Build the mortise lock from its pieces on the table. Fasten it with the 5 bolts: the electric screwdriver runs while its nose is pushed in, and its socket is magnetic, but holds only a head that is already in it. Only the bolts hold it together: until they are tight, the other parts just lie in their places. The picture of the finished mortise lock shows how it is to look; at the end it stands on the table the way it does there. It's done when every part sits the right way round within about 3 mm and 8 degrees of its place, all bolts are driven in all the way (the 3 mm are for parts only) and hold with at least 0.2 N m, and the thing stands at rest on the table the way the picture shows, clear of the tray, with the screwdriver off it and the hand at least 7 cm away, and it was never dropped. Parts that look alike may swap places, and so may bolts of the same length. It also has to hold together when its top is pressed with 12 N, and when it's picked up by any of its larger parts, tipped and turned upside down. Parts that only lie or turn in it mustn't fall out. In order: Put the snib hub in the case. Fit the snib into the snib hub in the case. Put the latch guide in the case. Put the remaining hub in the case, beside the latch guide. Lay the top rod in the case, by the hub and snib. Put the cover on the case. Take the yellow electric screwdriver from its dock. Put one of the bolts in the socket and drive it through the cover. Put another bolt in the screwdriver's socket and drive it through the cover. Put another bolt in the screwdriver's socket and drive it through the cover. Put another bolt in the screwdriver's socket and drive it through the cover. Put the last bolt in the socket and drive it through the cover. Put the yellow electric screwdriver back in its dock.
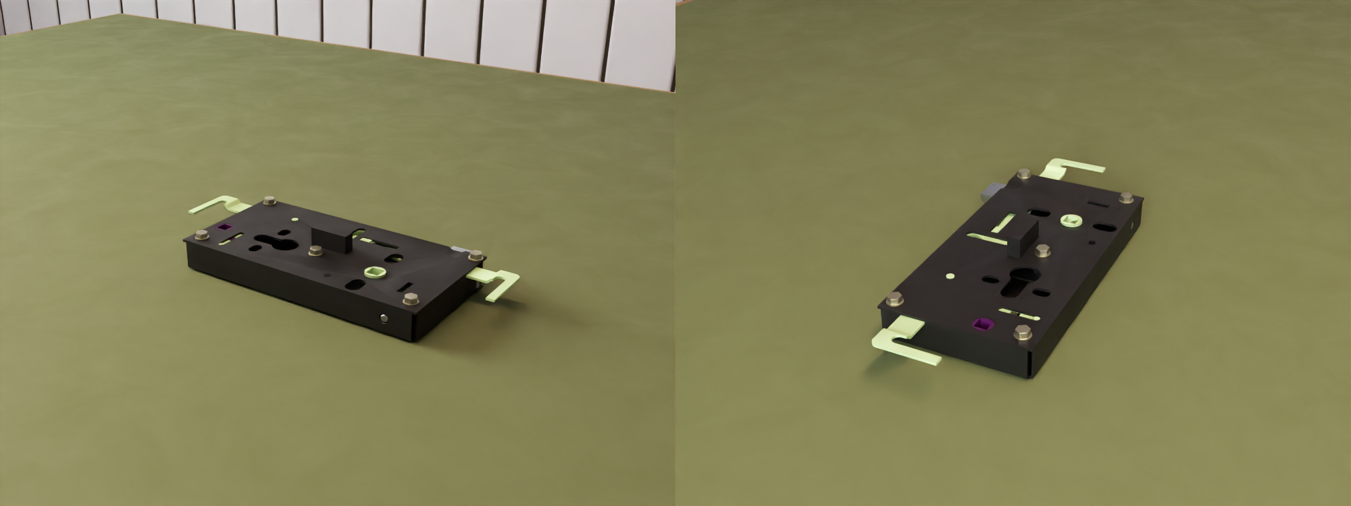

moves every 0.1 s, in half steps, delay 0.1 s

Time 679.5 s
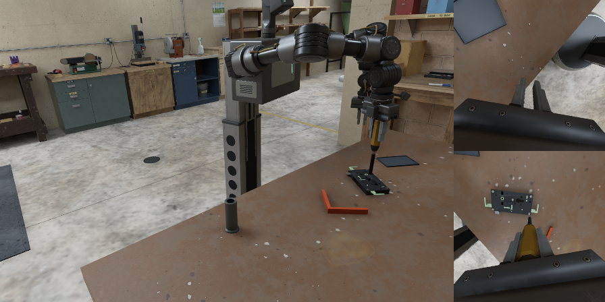C523 R622598497503600501538500408028e560516497 L657625609500600500413500549016e680525656

R500444500e498444518
R500458500
R500474500e499472510
R500488500
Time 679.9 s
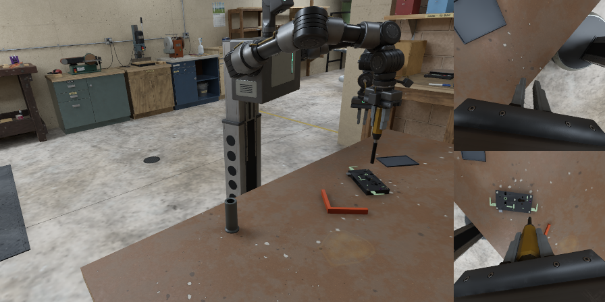C523 R622590497503600501538500408028e560507499 L657625609500600500413500549016e680525655

hold
hold
hold
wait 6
R496498499 L499500497 B500500495
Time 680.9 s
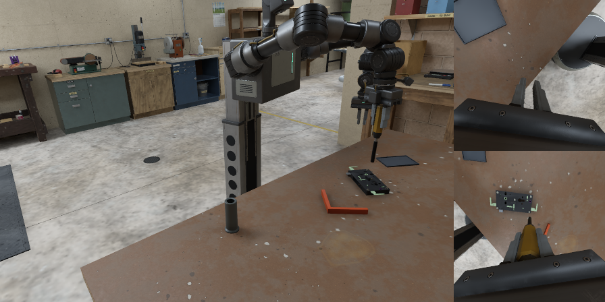C523 R622589496503600501538500408028e560507500 L657625609500600500413500549016e680524655

R484498492500502500500 L496500488500504500500 B500500482
R463498478500506500500 L492500468500508500500 B500500466
R441498464503512499500 L485498448500512500500 B500500452
R429498460503514499500 L479496439500512500500 B500500441
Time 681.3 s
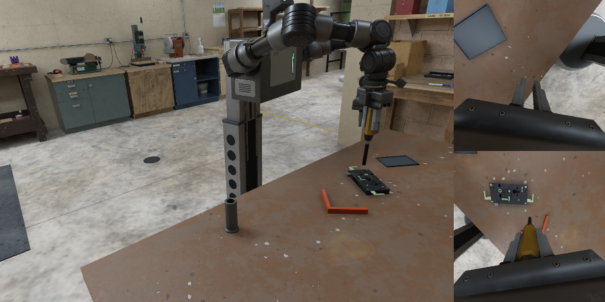C523 R603589486502600501526500403028e541507494 L653626593500600500420500561016e680525637

R432498470501512498500 L478498450500512500500 B500500434
R448496484500508500500e452494485 L481498464500510500500 B500500430
R468496495499506502500 L488500481498506499500 B500500431
R489496502 B500500436
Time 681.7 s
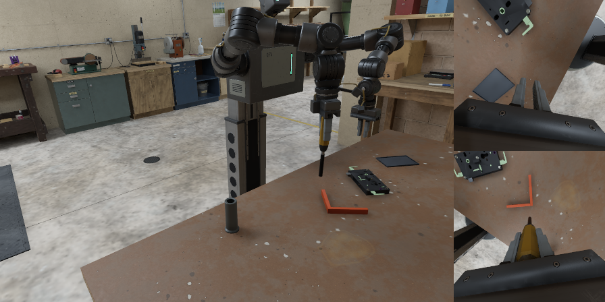C523 R560589472503600501499501400028e502506494 L637625561500600500440500580016e674525599

R509498505500500500500 L504500506 B500500444
R528498504500494500500 L513500517500496500500 B500500455
R547498504500492500500 L525500530500492500500 B500500469
R565496508499488502500 L535500540500488500500 B500500484
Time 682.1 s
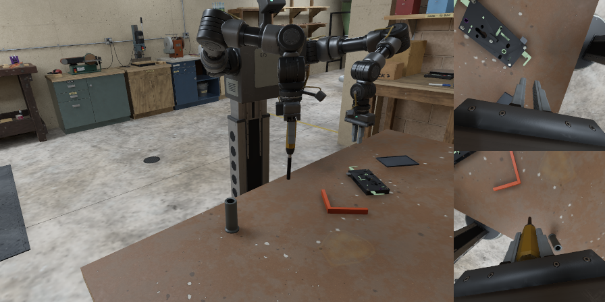C523 R541589470503600500487501401028e487506499 L628625550500600500450500586016e670525582

R577496510499488502500 L541500546500486500500
R575496510497488501500 L537500545500488500500
R553498506498492499500 L525500532500492500500
R525498502501494498500 L511500517500494500500
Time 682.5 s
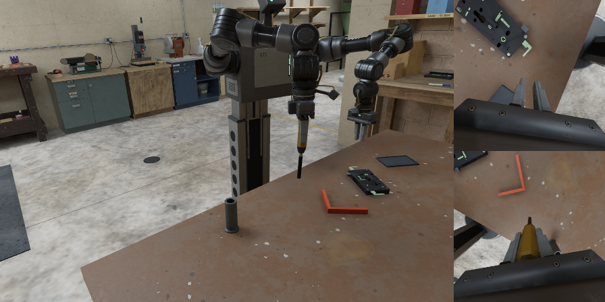C523 R554589472502600500494500400028e499507501 L635625557500600500443500583016e676525589

R504498499501498498500 L501498504500498500500
hold
L499500502
hold
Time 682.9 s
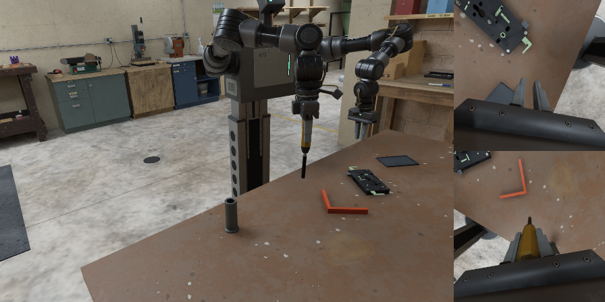C523 R555589471503600500495500400028e500507501 L635625558500600500443500582016e676525590

R501498503
hold
hold
hold
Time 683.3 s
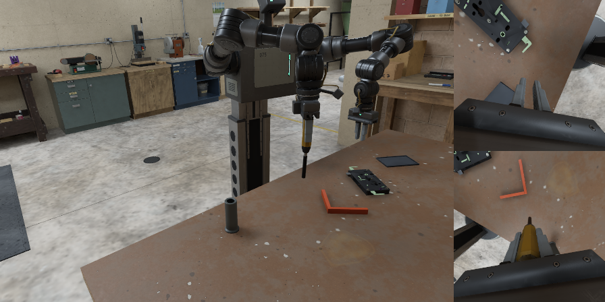C523 R555589471503600500495500400028e500507501 L635625558500600500443500582016e676525590

hold
hold
hold
hold
hold
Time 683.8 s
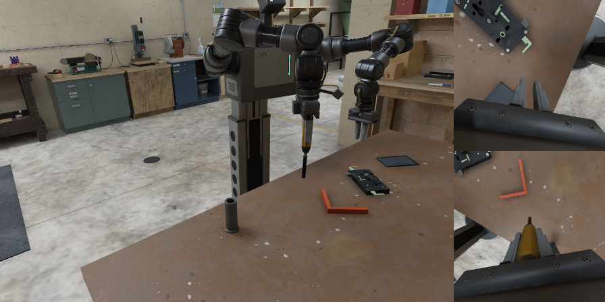C523 R555589471503600500495500400028e500507501 L635625558500600500443500582016e676525590

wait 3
R496498499
R491498497
R475496493e480486502
R448494486
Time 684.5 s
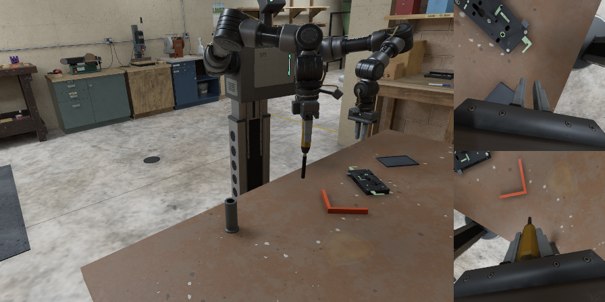C523 R554589471503600500495500400028e498506501 L635625558500600500443500582016e676525590

R427494478e441484498
R416494474
R408494473
R400492471
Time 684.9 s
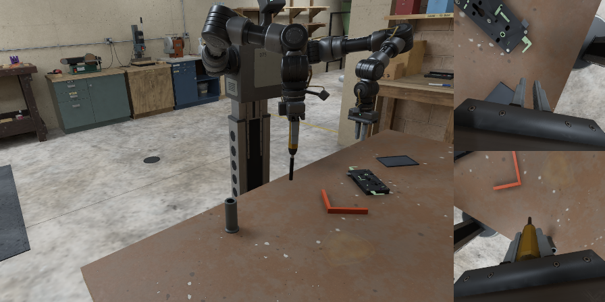C523 R539588467503600500495500400028e485504501 L635625558500600500443500582016e676525590

R394492469
R391492467e425494507
R391492467
R395492467
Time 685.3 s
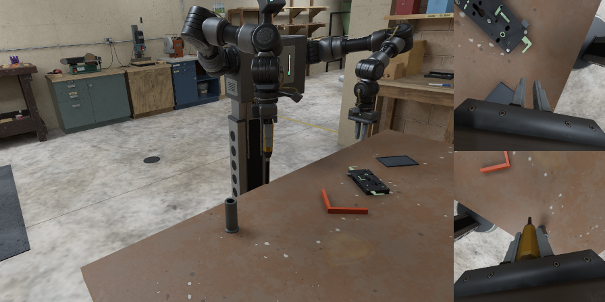C523 R518587460503600500495500400028e470504502 L635625558500600500443500582016e676525590

R401494469
R416498472
R433506480
R452512485
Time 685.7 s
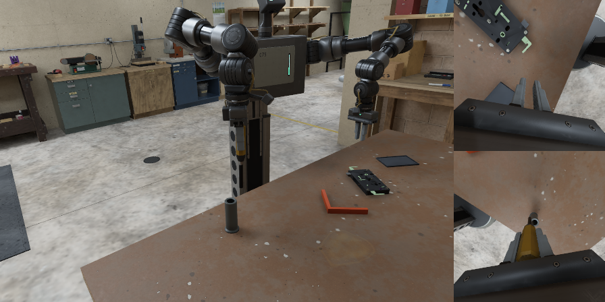C523 R499587454503600500495500400028e460505503 L635625558500600500443500582016e676525590

R467514490
R482510496
R494506500
hold
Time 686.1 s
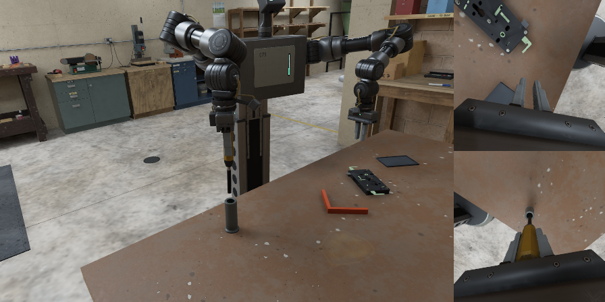C523 R493590452503600500495500400028e458507503 L635625558500600500443500582016e676525590

hold
hold
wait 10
R500500500
R499504502
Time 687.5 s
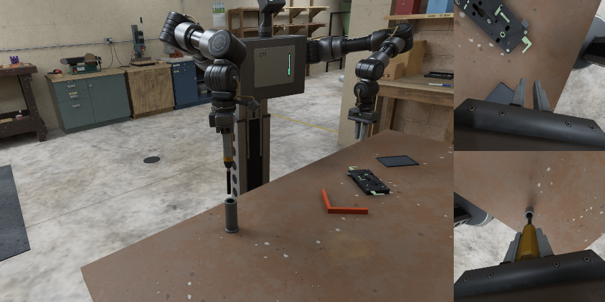C523 R493590452503600500495500400028e458507503 L635625558500600500443500582016e676525590

R499514502
R499522502
R499528502
R499530502
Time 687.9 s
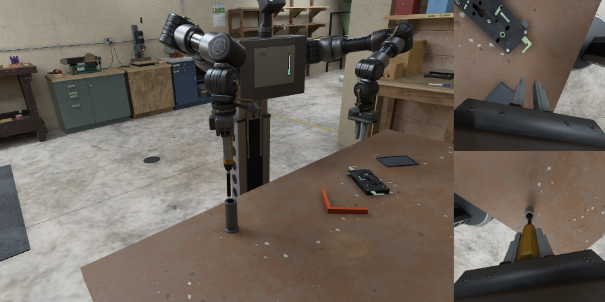C523 R493594452503600500495500400028e457510502 L635625558500600500443500582016e676525590

R499538502
R502548501
R502562501
R500572500e493554489
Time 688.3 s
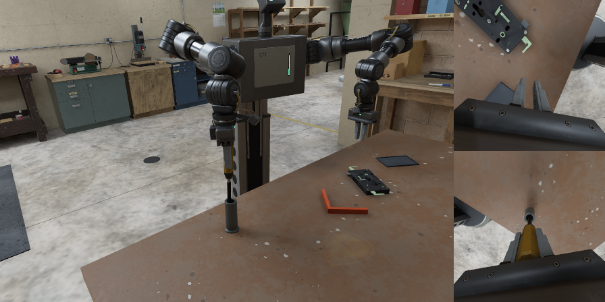C523 R493603452503600500495500400028e457515500 L635625558500600500443500582016e676525590

R499574502
R499568502
R500550500498500499500e494542494
R499536502
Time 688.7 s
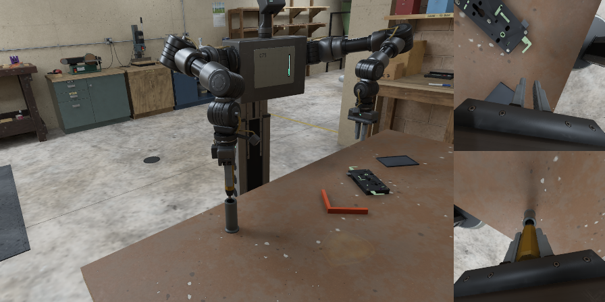C523 R493617452503600500495500400028e457526498 L635625558500600500443500582016e676526590

R497522501
R500512500
R500506500
hold
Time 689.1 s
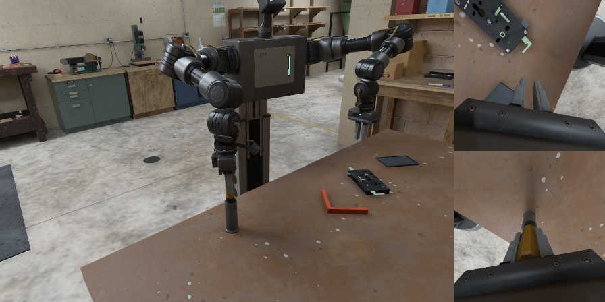C523 R493622452503600499495500400028e456529498 L635625558500600500443500582016e676526590

hold
hold
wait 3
R497500501500500500518
hold
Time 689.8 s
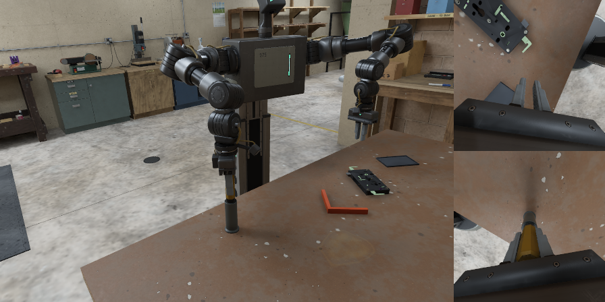C523 R493622452504600500495500400028e456529498 L635625558500600500443500582016e676526590

hold
R500500500
hold
hold
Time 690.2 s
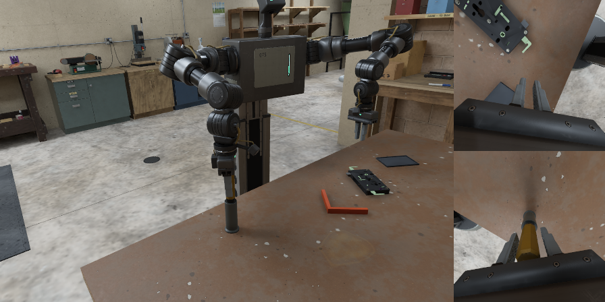C523 R493622452504600500495500400046e456529498 L635625558500600500443500582016e676526590

hold
R500494500
R500486500
R502470501
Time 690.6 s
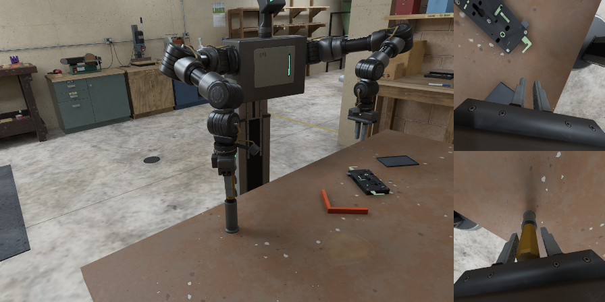C523 R493621452503600500495500400046e456528498 L635625558500600500443500582016e676526590

R501452503
R502436501
R500426500
R500422500
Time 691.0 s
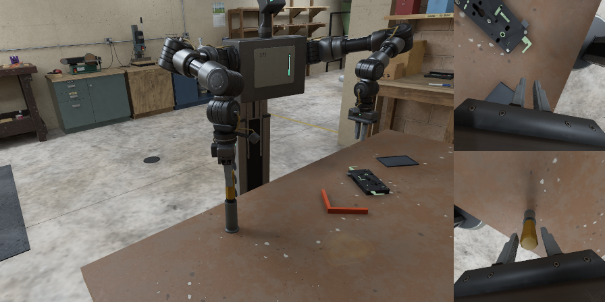C523 R493609452504600499495499400046e455522499 L635625558500600500443500582016e676526590

R499420502
R500434500e507458509
R500452500
R500474500
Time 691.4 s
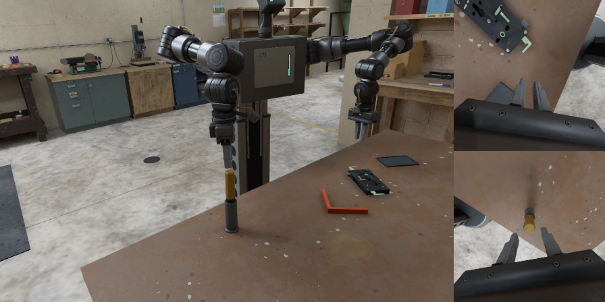C523 R493596452504600499495500400046e455514501 L635625558500600500443500582016e676526590

R500490500
hold
R500500500
hold
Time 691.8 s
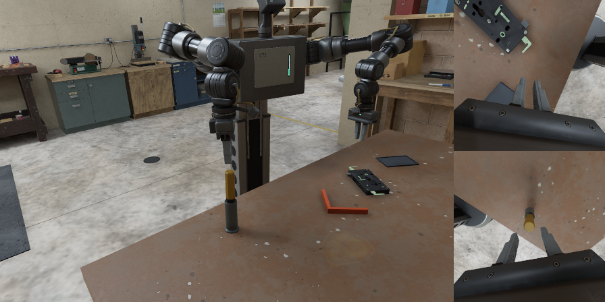C523 R493595452504600500495500400046e455514501 L635625558500600500443500582016e676526590

hold
hold
hold
hold
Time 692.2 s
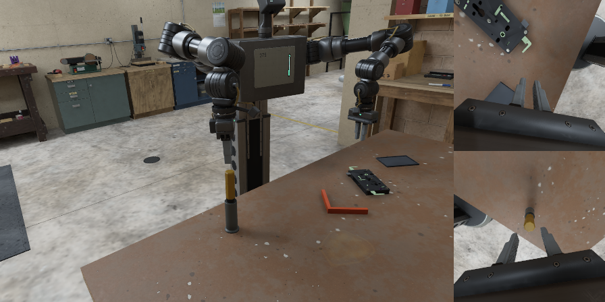C523 R493595452503600500495500400046e456514501 L635625558500600500443500582016e676526590

hold
hold
hold
hold
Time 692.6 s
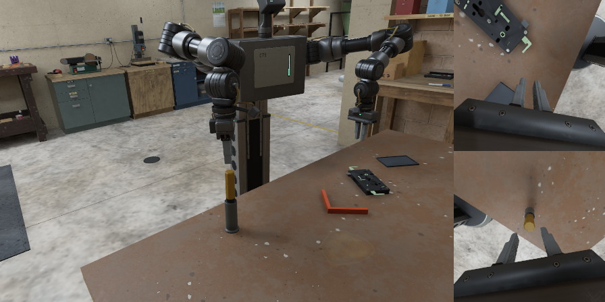C523 R493595452503600500495500400046e456514501 L635625558500600500443500582016e676526590

done
